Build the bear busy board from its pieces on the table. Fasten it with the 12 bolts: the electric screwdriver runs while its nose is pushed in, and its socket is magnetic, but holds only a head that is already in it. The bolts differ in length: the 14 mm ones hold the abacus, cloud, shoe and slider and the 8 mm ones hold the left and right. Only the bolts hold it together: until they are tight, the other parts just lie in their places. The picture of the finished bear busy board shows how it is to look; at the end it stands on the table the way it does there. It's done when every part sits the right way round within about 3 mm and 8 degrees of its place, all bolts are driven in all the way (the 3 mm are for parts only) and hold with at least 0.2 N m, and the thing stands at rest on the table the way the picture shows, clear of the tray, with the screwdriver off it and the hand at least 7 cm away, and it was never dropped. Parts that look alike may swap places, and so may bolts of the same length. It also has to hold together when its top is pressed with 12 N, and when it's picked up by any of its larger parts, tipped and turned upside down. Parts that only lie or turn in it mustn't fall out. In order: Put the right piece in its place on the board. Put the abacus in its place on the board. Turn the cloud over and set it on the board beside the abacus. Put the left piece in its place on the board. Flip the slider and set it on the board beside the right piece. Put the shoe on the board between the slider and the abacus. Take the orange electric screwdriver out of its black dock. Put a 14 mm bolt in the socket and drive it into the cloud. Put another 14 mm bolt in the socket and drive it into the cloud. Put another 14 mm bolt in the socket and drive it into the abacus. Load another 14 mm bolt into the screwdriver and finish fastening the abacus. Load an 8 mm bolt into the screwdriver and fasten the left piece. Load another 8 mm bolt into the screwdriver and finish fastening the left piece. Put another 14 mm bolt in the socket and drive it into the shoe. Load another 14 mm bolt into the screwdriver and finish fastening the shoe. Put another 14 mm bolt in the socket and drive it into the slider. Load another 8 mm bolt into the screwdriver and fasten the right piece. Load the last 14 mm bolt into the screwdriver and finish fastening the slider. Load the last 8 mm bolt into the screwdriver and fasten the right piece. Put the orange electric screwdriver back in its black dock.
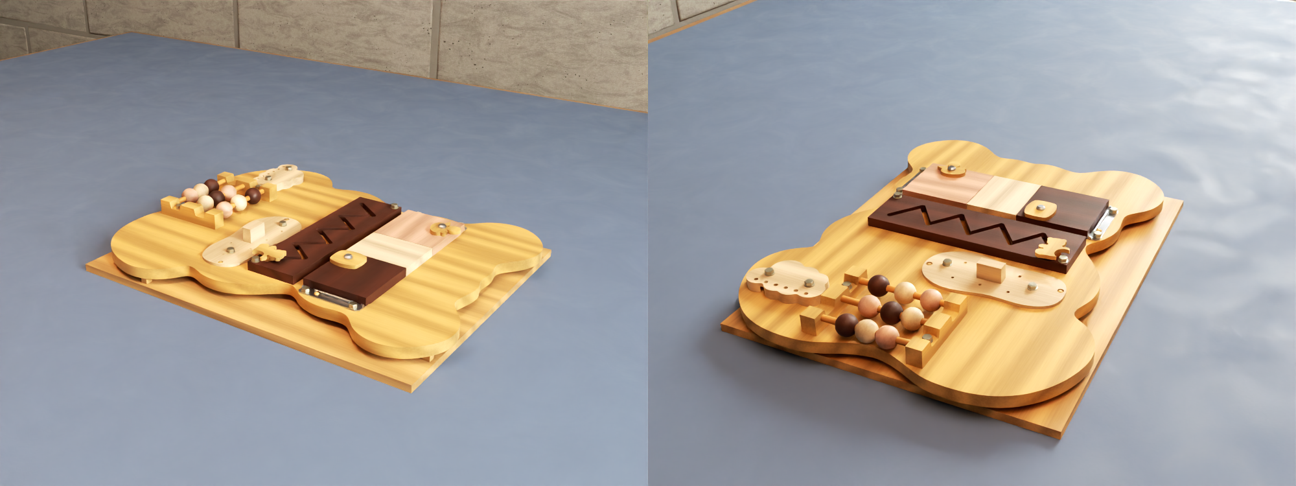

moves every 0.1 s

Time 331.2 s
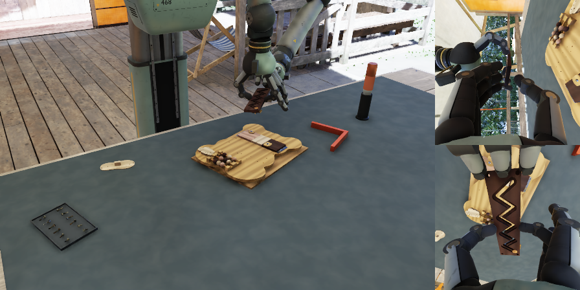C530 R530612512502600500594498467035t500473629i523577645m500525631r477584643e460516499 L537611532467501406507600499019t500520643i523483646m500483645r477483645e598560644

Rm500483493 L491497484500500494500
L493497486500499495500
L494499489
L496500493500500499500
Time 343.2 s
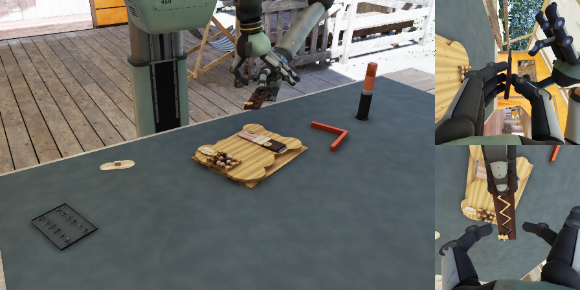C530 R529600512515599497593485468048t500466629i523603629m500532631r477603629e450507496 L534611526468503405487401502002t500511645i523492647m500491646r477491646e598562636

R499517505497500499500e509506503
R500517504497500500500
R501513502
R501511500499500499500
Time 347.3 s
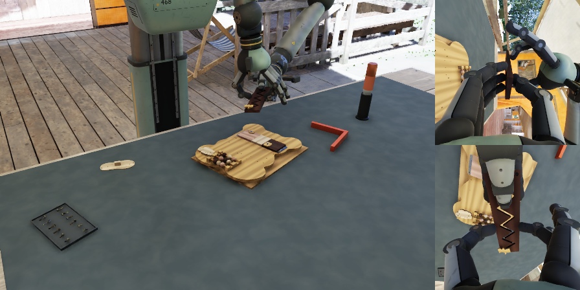C530 R530611513516598493593483469035t500472629i523578645m500525631r477578645e453512496 L534611526468502405487401502007t500514645i523490647m500490647r477490646e598562636

Lt500501500i500498500m500498500r500498500
Lt500505500i500494500m500494500r500494500
Lt500508500i500490500m500491500r500491500
Lt500510500i500489500m500490500r500490500
Lt500507500
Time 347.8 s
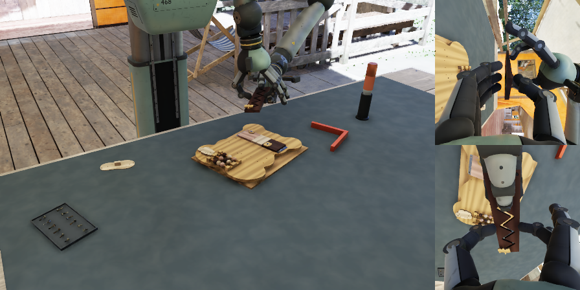C530 R530611513516598493593483469035t500472630i523578645m500525631r477578645e453512496 L534611526468502405488401502023t500521645i523481647m500481647r477481646e598562636

L499499501500500499500
hold
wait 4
L499499502
L501499506
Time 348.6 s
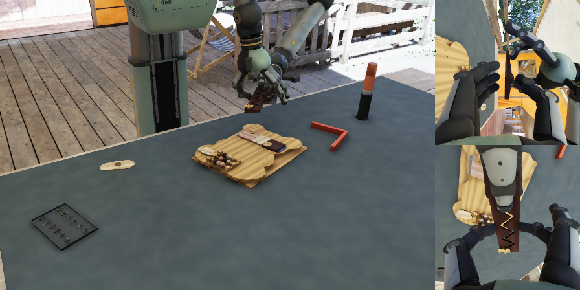C530 R530611513516598492593483469035t500472630i523578645m500525631r477578645e453512496 L535611526468503405487401502028t500524645i523478647m500478647r477478646e598562637

L503500511
L504500517
L505500522
L506499526
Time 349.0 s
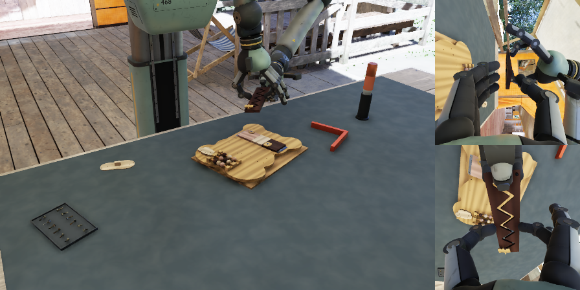C530 R530611513516598492593483469035t500472630i523578645m500525631r477578645e453512496 L537611533468503405487401502028t500524645i523478647m500478647r477478646e598559643

R499504501500494501500 L506498527
R498511503499486502500 L507498526
R497521505499477504500 L512499526503500499500
R497529507499469504500e512509504 L520500529508500498500
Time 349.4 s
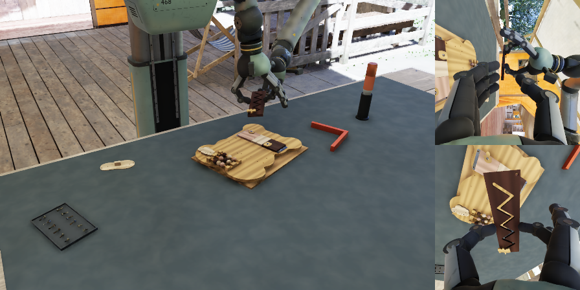C530 R530616514514599495598486488035t500472630i523578645m500525631r477578645e455514497 L541611545468505405486401500028t500524645i523478647m500478647r477478646e597553655

R495533508500464504500 L528502523515501495500
R494534509500462504500 L533504513522501493500
R494534509501461504500 L536507506526500491500
R495533509501462503500e516511509 L536508503528500491500
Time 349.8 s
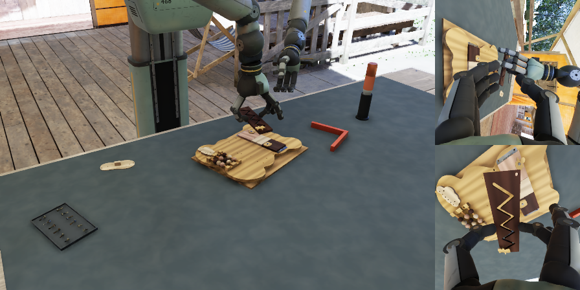C530 R528631518508600501590492543035t500472630i523578645m500525631r477578645e461519499 L556613551470535411477407471028t500524645i523478647m500478647r477478646e591539672

R496531507501468502500 L537509503529501491500
R497528505501478501500 L537509503529501490500
R498525502501487500500 L538509501529500490500
R498522499 L537509500530500490500
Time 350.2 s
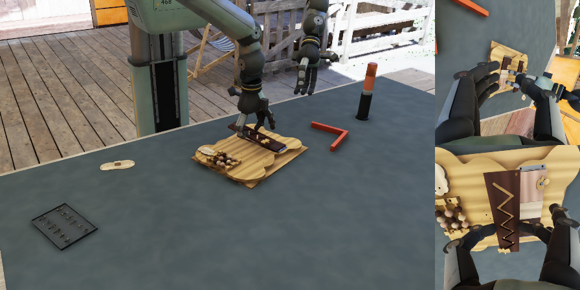C530 R527644520504600505568493573035t500472630i523578645m500525631r477578645e466525501 L573619553478572435465432436028t500524645i523478647m500478647r477478646e592537670

R498515500 L536510501530500490500
R498506500500500500500 L537511501530500490500
L535511501530500491500
L533511501529501491500
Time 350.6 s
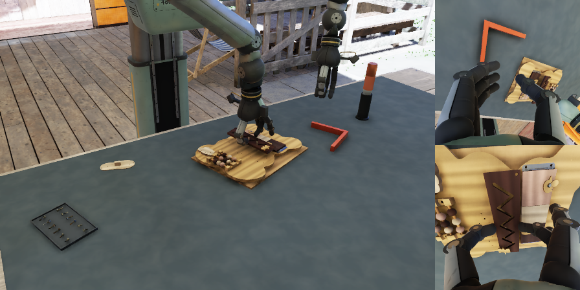C530 R527648519504600506568493573035t500472630i523578645m500525631r477578645e467528501 L590624554490595472458470414028t500524645i523478647m500478647r477478646e601539646

R498499501 L526509501524501492500e509497435
L519507501519501493500
L511504501512500495500e501493465
hold
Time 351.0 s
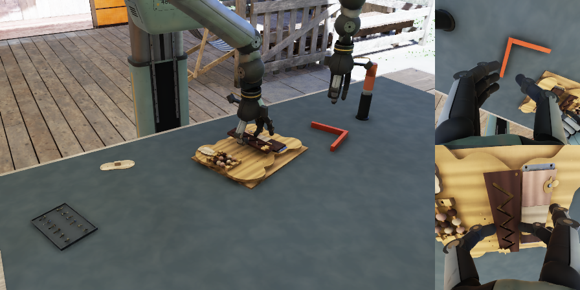C530 R527648520504600506568493573035t500472630i523578645m500525631r477578645e467528501 L600627555499600499456499410028t500524645i523478647m500478647r477478646e603537626

hold
hold
hold
hold
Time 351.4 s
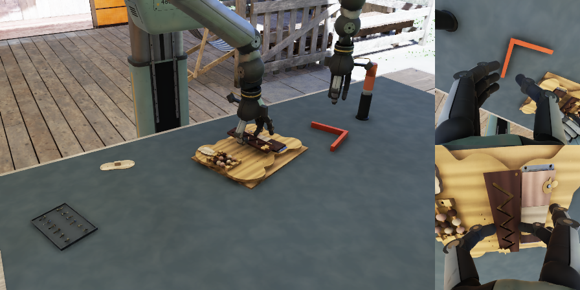C530 R527648520504600506568493573035t500472630i523578645m500525631r477578645e467528501 L600627555500600500456500410028t500524645i523478647m500478647r477478646e603537625

hold
hold
hold
hold
hold
hold
hold
hold
hold
Rm500479490
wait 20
Rt500513493i500499500m500480491r500499500
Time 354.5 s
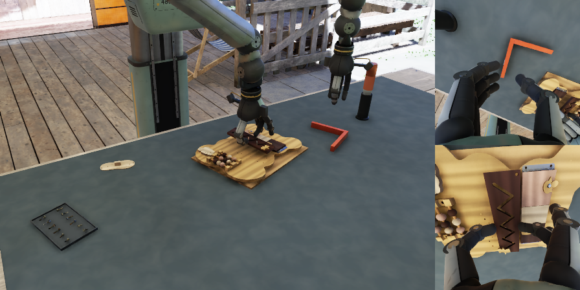C530 R527648520504600506568493573035t500472630i523578645m500525631r477578645e467528501 L600627555500600500456500410028t500524645i523478647m500478647r477478646e603537625

R499502501497500497500t500510495m500485494
R500504502495501495500t500508496m500488495
R500503502496501496500t500506497m500490496
Rt500505497m500491497
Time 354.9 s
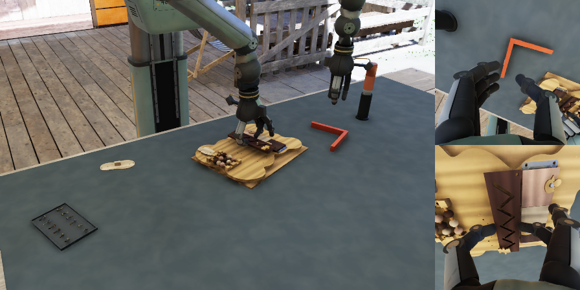C530 R527650520509600501568493573035t500473629i523577645m500525631r477577645e467529501 L600627555500600500456500410028t500524645i523478647m500478647r477478646e603537625

Rm500493497
Rt500504498i500501500r500501500
Ri500502499m500494498r500502499
Rt500503499i500504498r500504499
Ri500505498m500495498r500505498
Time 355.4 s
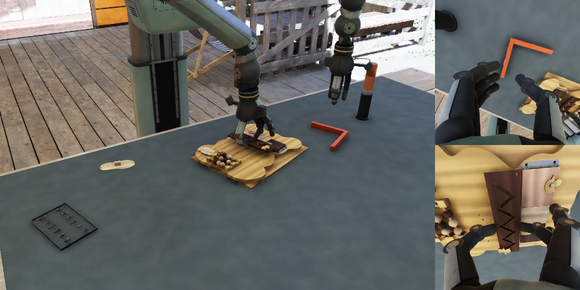C530 R527650520509600500568493573035t500473629i523579644m500525632r477579644e467529501 L600627555500600500456500410028t500524645i523478647m500478647r477478646e603537625

Ri500506497r500505498
Ri500505498r500504498
Ri500504498r500504498
hold
Ri500502499r500503498
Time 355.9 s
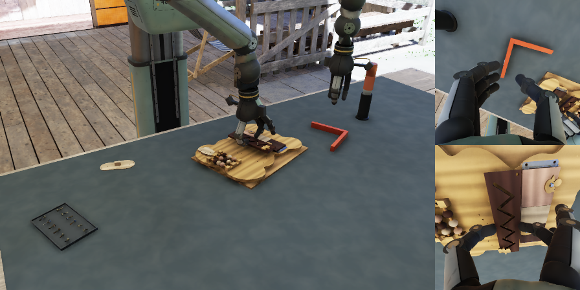C530 R527650520509600500568493573035t500473629i523587641m500525632r477586641e467529501 L600627555500600500456500410028t500524645i523478647m500478647r477478646e603537625

Ri500502499
Rr500502499
Ri500501499
Rt500502499
hold
hold
hold
hold
hold
hold
Rr500501499
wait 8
Rm500495497
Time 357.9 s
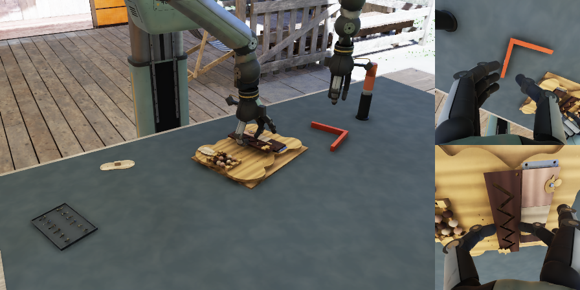C530 R527650520509600500568493573035t500472629i523588640m500525631r477589639e467529501 L600627555500600500456500410028t500524645i523478647m500478647r477478646e603537625

hold
hold
Rm500495498
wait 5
R498500501
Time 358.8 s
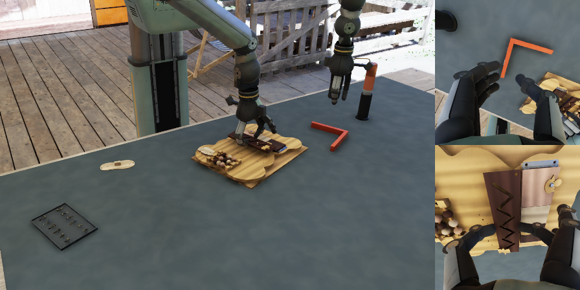C530 R527650520509600500568493573035t500472629i523588640m500525631r477589639e467529501 L600627555500600500456500410028t500524645i523478647m500478647r477478646e603537625

R498503500501500499500
R498506499501500498500
R498508499501500498500e498505498
R498507500502500498500
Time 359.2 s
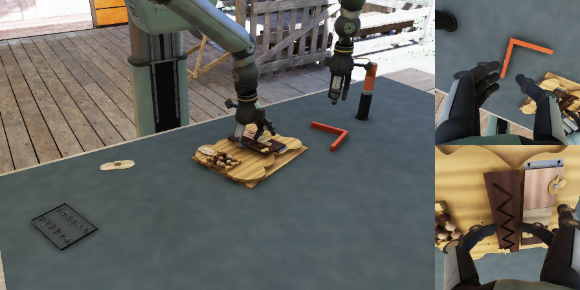C530 R527653520511599502568491573035t500472629i523588640m500525631r477589639e466531500 L600627555500600500456500410028t500524645i523478647m500478647r477478646e603537625

R499504501501500498500
R499503501
R499502500
R499502500e499507499
